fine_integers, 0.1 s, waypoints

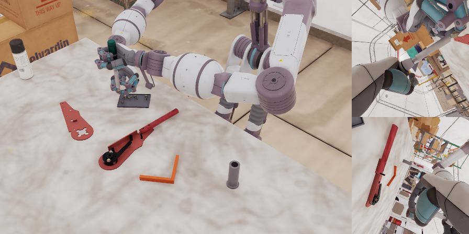R 593 -205 953, 91 37 -20, -38 93 2, 0, tips 25 50 133, 28 67 135, 9 55 79. L 662 -235 1131, 88 -48 2, 48 88 -5, 0, tips 47 -77 128, 30 -52 80, 8 -50 80. Base. Camera 1337 900 1970, -52 -54 -66, -70 71 -3
59281,-20499,95287,-3313,17523,2958,0,2452,4969,13298,2769,6749,13542,897,5549,7911,66201,-23537,113093,3442,15279,-4353,0,4741,-7722,12796,2979,-5162,7964,790,-5004,7988,0,0,0

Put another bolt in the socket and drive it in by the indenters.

59270,-20501,95299,-3319,17522,2950,0,2904,6677,12297,3150,4955,12250,895,5553,7946,66244,-23385,112789,3392,15274,-4297,0,4614,-7953,12570,3085,-5948,7361,817,-4986,7894,-1,35,-1
